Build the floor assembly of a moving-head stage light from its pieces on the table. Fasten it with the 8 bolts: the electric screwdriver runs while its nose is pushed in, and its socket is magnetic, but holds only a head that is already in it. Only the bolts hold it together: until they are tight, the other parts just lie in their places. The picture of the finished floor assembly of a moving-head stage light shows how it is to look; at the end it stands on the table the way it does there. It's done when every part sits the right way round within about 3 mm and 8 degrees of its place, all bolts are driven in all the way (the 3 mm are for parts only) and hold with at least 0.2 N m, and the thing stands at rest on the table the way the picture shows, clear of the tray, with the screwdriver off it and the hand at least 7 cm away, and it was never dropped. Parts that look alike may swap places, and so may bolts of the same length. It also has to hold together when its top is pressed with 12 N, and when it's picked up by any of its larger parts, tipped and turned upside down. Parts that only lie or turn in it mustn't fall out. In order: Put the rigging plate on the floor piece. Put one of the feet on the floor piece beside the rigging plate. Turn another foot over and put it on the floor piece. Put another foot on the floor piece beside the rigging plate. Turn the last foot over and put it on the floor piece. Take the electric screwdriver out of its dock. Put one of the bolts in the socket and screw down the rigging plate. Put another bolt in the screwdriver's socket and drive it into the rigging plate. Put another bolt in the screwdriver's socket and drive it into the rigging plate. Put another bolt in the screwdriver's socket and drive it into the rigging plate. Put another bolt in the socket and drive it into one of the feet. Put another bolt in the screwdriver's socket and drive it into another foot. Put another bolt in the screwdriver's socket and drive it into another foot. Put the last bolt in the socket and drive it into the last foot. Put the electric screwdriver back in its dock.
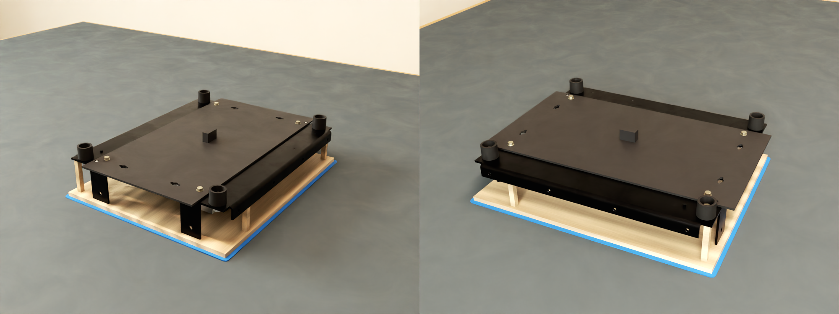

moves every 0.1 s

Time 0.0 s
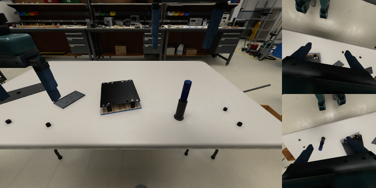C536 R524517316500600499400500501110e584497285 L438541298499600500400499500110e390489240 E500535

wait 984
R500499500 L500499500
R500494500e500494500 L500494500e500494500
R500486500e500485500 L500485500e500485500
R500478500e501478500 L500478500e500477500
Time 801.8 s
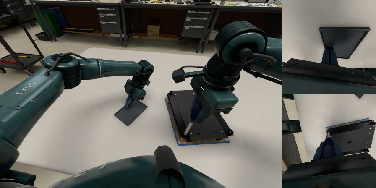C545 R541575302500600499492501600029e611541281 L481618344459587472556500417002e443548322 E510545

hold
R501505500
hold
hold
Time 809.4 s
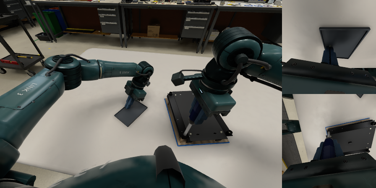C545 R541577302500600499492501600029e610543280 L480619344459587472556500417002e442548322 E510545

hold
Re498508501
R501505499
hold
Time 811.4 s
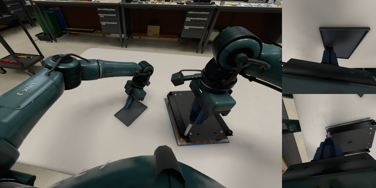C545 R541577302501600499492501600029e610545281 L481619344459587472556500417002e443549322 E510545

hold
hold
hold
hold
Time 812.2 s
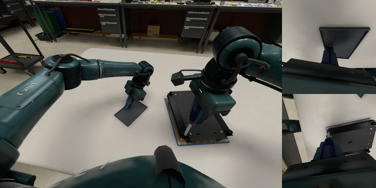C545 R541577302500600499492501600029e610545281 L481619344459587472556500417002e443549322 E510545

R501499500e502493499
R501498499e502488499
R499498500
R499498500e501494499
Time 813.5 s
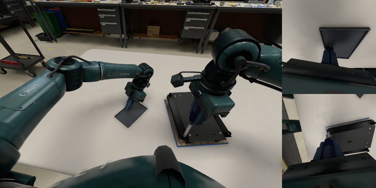C545 R541578301500600499492501600029e610543280 L480622344459587472556500417002e443550322 E510545

hold
hold
hold
hold
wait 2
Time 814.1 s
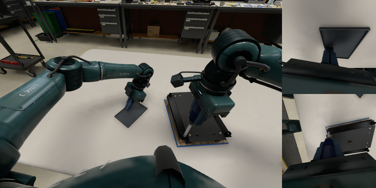C545 R541578301500600499492501600029e610543280 L480622344459587472556500417002e443550322 E510545

hold
hold
hold
hold
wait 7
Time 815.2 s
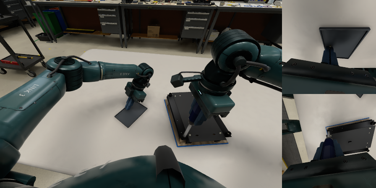C545 R541578301501600499492501600029e610543280 L480622344459587472556500417002e443550322 E510545

hold
hold
hold
hold
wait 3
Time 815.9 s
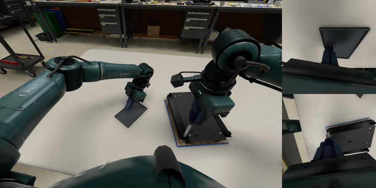C545 R541578301501600499492501600029e610543280 L480622344459587472556500417002e443550322 E510545

hold
hold
hold
hold
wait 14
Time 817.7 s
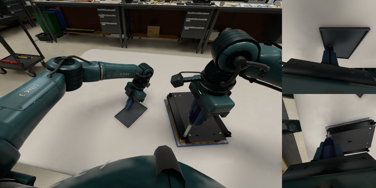C545 R541578301500600499492501600029e610543280 L480622344459587472556500417002e443550322 E510545

hold
hold
hold
hold
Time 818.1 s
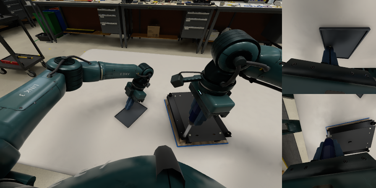C545 R541578301500600499492501600029e610543280 L480622344459587472556500417002e443550322 E510545

hold
hold
hold
hold
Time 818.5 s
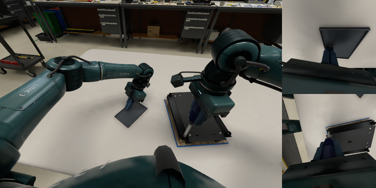C545 R541578301500600499492501600029e610543280 L480622344459587472556500417002e443550322 E510545

hold
hold
hold
hold
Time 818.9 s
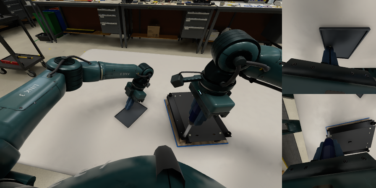C545 R541578301500600499492501600029e610543280 L480622344459587472556500417002e443550322 E510545

hold
hold
hold
hold
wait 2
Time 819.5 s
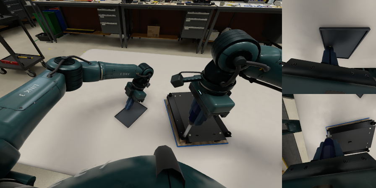C545 R541578301500600499492501600029e610543280 L480622344459587472556500417002e443550322 E510545

hold
hold
hold
hold
hold
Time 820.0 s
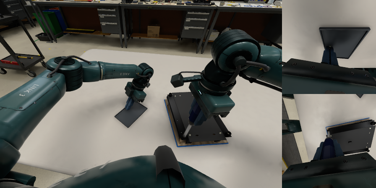C545 R541578301500600499492501600029e610543280 L480622344459587472556500417002e443550322 E510545

hold
hold
hold
hold
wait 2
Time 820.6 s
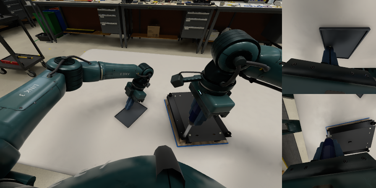C545 R541578301500600499492501600029e610543280 L480622344459587472556500417002e443550322 E510545

hold
hold
hold
hold
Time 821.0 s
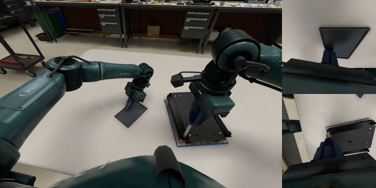C545 R541578301500600499492501600029e610543280 L480622344459587472556500417002e443550322 E510545

hold
hold
hold
hold
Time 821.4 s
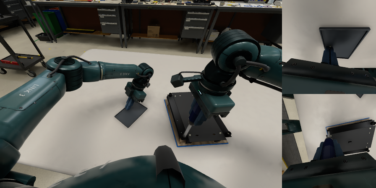C545 R541578301500600499492501600029e610543280 L480622344459587472556500417002e443550322 E510545

hold
hold
hold
hold
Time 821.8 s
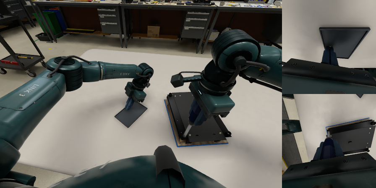C545 R541578301500600499492501600029e610543280 L480622344459587472556500417002e443550322 E510545

hold
hold
hold
hold
hold
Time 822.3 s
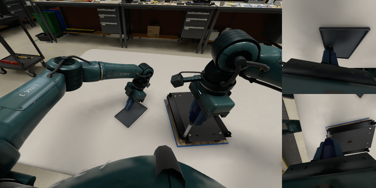C545 R541578301500600499492501600029e610543280 L480622344459587472556500417002e443550322 E510545

hold
hold
hold
hold
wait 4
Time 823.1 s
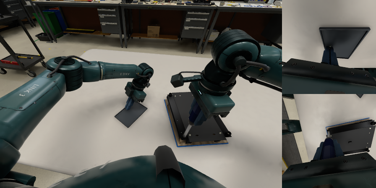C545 R541578301500600499492501600029e610543280 L480622344459587472556500417002e443550322 E510545

hold
hold
hold
hold
hold
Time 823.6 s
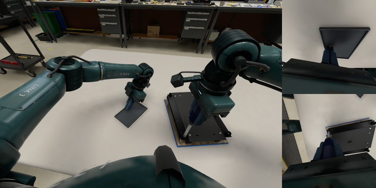C545 R541578301500600499492501600029e610543280 L480622344459587472556500417002e443550322 E510545

hold
hold
hold
hold
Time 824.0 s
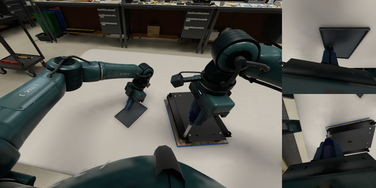C545 R541578301500600499492501600029e610543280 L480622344459587472556500417002e443550322 E510545

hold
hold
hold
hold
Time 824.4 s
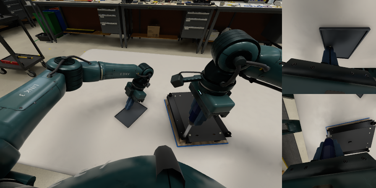C545 R541578301500600499492501600029e610543280 L480622344459587472556500417002e443550322 E510545

hold
hold
hold
hold
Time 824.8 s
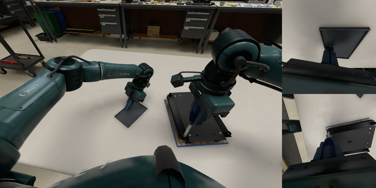C545 R541578301500600499492501600029e610543280 L480622344459587472556500417002e443550322 E510545

hold
hold
hold
hold
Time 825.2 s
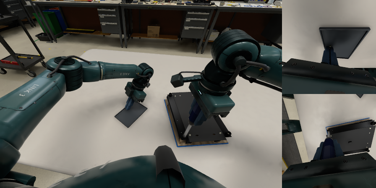C545 R541578301500600499492501600029e610543280 L480622344459587472556500417002e443550322 E510545

hold
hold
hold
hold
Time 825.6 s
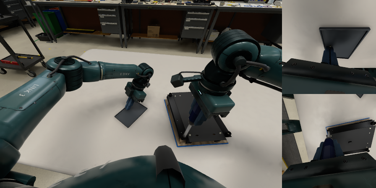C545 R541578301500600499492501600029e610543280 L480622344459587472556500417002e443550322 E510545

hold
hold
hold
hold
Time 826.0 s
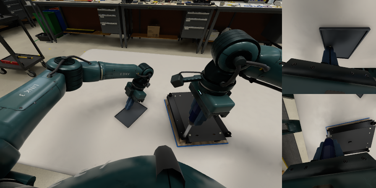C545 R541578301500600499492501600029e610543280 L480622344459587472556500417002e443550322 E510545

hold
hold
hold
hold
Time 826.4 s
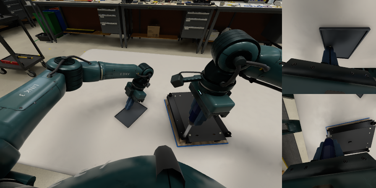C545 R541578301500600499492501600029e610543280 L480622344459587472556500417002e443550322 E510545

hold
hold
hold
hold
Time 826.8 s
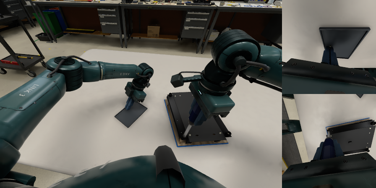C545 R541578301500600499492501600029e610543280 L480622344459587472556500417002e443550322 E510545

hold
hold
hold
hold
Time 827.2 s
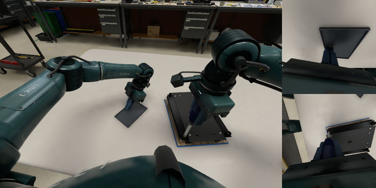C545 R541578301500600499492501600029e610543280 L480622344459587472556500417002e443550322 E510545

hold
hold
hold
hold
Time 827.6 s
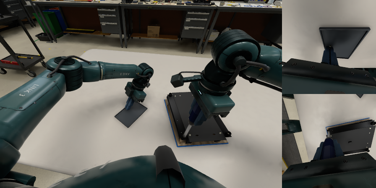C545 R541578301500600499492501600029e610543280 L480622344459587472556500417002e443550322 E510545

hold
hold
hold
hold
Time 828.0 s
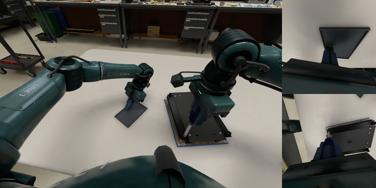C545 R541578301500600499492501600029e610543280 L480622344459587472556500417002e443550322 E510545

hold
hold
hold
hold
